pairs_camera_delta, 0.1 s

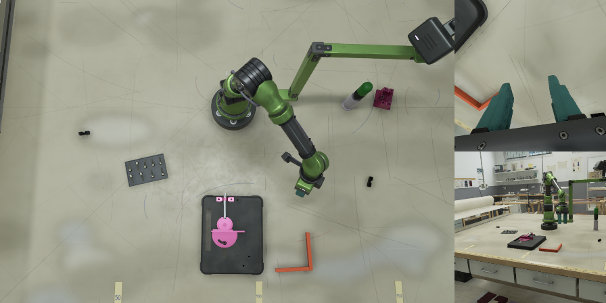R 258 116 1224, 4 37 93, 47 -83 31, 51. Camera 1364, 1 -18 -98

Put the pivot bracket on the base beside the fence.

position x=+50 y=-24 z=+4 rotation rx=+4.1 ry=-2.8 rz=-11.2
